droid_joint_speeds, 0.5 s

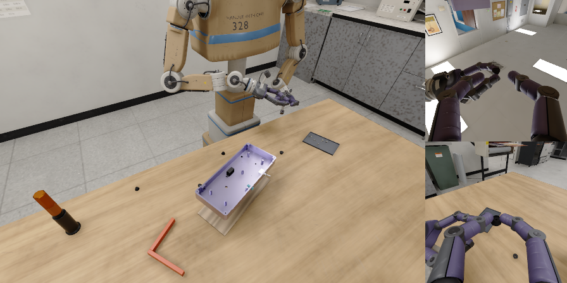R joints 6 25 -52 117 2 -30 111, 383 -6 235, 67 68 -31, 71 -70 0, 9, tips 0 -13 146, 0 13 146. L joints 12 18 -85 65 58 37 -44, 352 35 193, 67 -67 31, 71 70 -2, 36, tips 0 26 146, 0 -26 147. Torso joints 605. Base. Camera 911 -650 717, -65 35 -68, 49 87 -2

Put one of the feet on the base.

[0.05, 0.09, 0.07, -0.05, -0.09, 0.09, 0.14, 1.00, 0.000, -0.002, 0.000, 0.000, 0.003, 0.001, 0.01, 0.13, -0.01, 0.18, -0.08, -0.08, 0.24, 0.72, 0.000, 0.000, 0.000, 0.000, 0.000, 0.000, 0.000, 0.000, 0.000, 0.000]
